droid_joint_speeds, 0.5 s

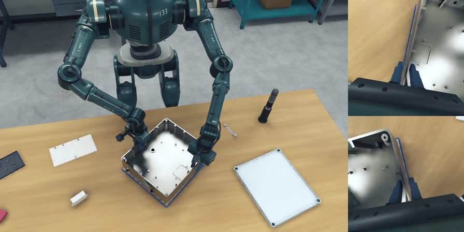R joints 78 25 -105 83 81 -69 113, 486 -113 835, 0 0 -100, -79 -62 0, 20. L joints 72 12 -90 38 89 -61 -27, 639 117 836, 16 -20 -97, -79 -61 0, 20. Torso joints 442. Base. Camera 1215 -150 1978, -60 16 -79, 20 98 4

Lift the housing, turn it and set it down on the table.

[0.00, 0.00, 0.00, 0.00, 0.00, 0.00, 0.00, 0.98, 0.00, 0.00, 0.00, -0.01, 0.00, 0.00, 0.00, 0.99, 0.000, 0.000, 0.000, 0.000]
